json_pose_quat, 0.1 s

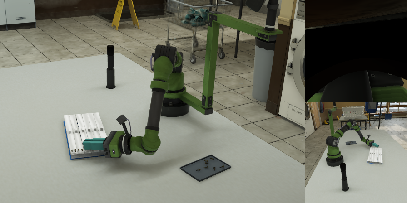R 472 221 811, 73 -67 -15, 67 74 -6, 6. Camera 950 1445 1538, -47 -79 -40, -87 50 3
{"arm": {"position": [0.472, 0.221, 0.811], "rotation": [0.601, 0.256, 0.713, -0.255], "gripper": 0.006}}

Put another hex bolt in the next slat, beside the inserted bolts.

{"arm": {"position": [0.472, 0.220, 0.809], "gripper": 0.000}}
